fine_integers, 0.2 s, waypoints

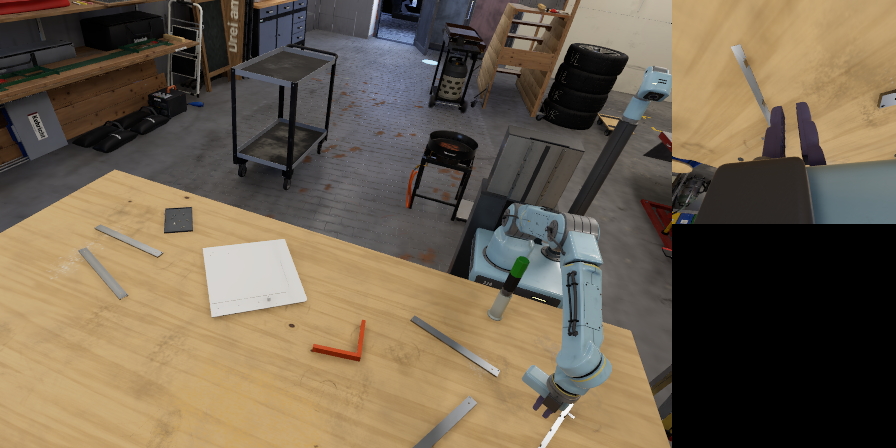R 711 71 818, 0 0 -100, -49 -87 0, 13. Base. Camera 1406 -344 1691, -79 -19 -58, -32 94 12
71062,7065,81837,30395,-7904,-18,1312,0,0,0

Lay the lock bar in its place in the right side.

71066,7002,81885,30403,-7905,-21,1312,-7,2253,0
